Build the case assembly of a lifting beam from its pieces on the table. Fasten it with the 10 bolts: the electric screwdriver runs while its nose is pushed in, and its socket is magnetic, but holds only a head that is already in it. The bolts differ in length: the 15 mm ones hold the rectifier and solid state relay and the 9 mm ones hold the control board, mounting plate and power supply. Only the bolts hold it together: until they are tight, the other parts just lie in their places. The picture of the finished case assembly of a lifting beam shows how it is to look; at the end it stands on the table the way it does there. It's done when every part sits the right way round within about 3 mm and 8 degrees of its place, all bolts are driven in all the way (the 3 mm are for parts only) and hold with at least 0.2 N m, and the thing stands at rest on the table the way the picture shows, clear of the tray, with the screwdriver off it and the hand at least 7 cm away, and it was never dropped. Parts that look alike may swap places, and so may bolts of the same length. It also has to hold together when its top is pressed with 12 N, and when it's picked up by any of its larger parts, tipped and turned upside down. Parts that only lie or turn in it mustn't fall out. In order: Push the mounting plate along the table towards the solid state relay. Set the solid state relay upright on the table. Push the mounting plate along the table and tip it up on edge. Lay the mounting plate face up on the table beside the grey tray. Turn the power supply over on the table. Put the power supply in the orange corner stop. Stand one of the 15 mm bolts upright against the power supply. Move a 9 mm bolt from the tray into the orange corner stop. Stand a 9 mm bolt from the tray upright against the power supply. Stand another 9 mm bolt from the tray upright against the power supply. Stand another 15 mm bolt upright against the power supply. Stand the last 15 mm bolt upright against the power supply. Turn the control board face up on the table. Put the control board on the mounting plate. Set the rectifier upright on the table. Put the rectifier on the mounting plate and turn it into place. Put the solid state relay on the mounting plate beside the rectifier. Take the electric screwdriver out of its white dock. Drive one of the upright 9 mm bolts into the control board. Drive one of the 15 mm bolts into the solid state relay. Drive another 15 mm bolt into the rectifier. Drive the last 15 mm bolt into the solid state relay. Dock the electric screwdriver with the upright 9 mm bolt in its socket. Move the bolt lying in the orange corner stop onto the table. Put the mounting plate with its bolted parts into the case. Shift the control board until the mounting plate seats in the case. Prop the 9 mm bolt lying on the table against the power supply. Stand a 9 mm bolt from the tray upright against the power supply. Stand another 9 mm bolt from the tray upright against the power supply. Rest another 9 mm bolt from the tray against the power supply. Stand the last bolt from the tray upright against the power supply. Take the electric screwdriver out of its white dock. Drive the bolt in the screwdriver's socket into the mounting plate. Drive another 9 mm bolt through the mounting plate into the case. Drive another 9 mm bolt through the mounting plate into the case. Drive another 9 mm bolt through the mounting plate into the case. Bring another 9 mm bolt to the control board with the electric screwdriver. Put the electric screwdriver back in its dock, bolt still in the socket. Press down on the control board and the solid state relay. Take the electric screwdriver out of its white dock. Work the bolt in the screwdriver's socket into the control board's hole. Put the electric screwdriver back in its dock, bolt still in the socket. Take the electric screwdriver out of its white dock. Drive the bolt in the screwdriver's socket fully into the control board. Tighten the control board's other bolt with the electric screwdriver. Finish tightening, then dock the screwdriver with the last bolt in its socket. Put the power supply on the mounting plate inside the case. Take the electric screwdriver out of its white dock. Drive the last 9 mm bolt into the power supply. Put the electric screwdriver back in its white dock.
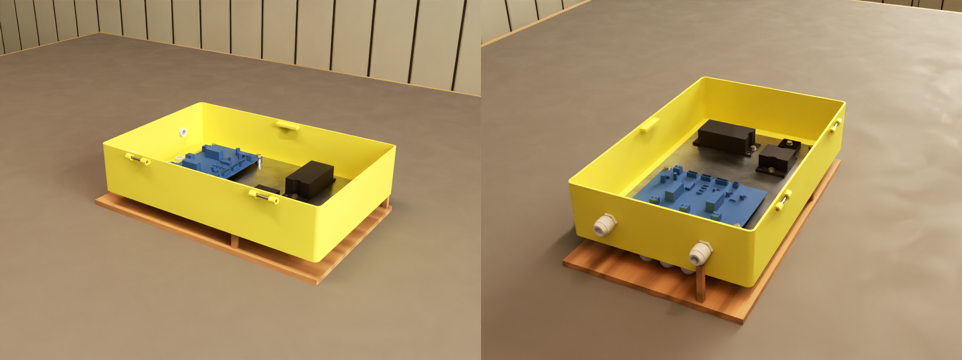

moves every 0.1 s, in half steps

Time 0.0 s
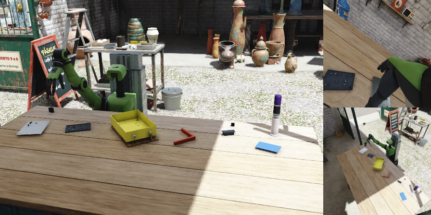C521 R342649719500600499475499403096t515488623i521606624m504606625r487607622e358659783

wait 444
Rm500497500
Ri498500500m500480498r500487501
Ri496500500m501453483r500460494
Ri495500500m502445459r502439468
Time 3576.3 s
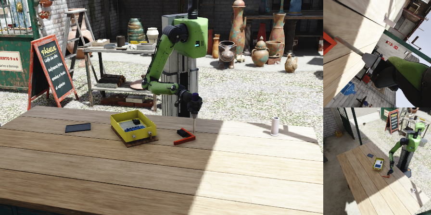C521 R538659649485510402598512486000t536563603i520535571m506534570r491530566e478654757

hold
hold
hold
R498496505
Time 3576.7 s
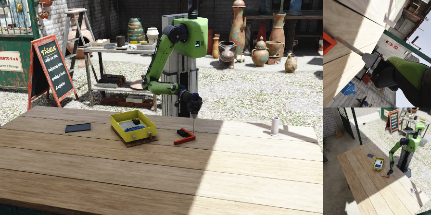C521 R538659649485510402598512486000t536563603i520535571m506534570r491530566e478654757

R498486505e497480504
R499468503e499464503
R499452503e499450503
R500444504m499509489r499511488e497444504
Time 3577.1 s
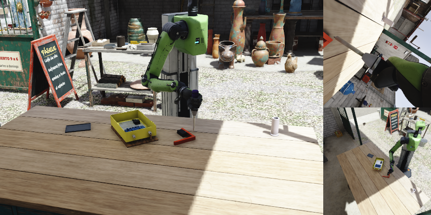C521 R538653649485510402598512486000t536563603i520535571m506534570r491530566e478648757

R500438504e497436504
R500440504e500434504
R499446503e500436504
R499458503m500509488e501444506
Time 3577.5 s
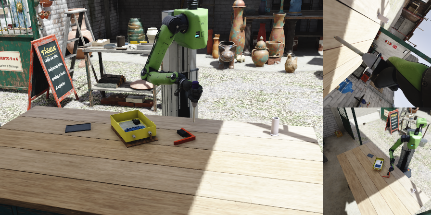C521 R538641649485510402598512486000t536563603i520535571m505534571r491530566e477637757

R499474503r499511487e502460508
hold
hold
hold
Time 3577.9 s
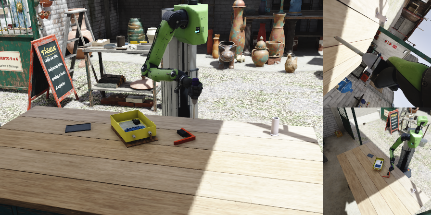C521 R538638649485510402598512486000t536563603i520535571m505534570r491530566e478633758

hold
hold
Rm501509488
R498488505
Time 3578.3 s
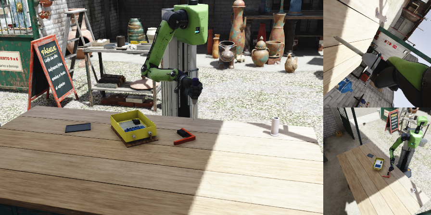C521 R538638649485510402598512486000t536563603i520535571m505534570r491530566e478633758

R498470505502500499500
R497458504502502499500
R499458503
R500470504m500509488r500510486
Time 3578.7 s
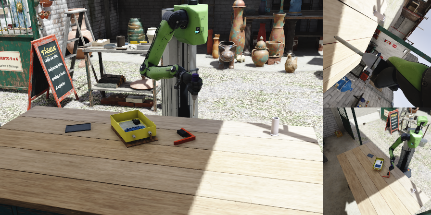C521 R537631649484510402598512486000t536563603i520535571m506534570r491530566e476631755

R500486504
hold
hold
hold
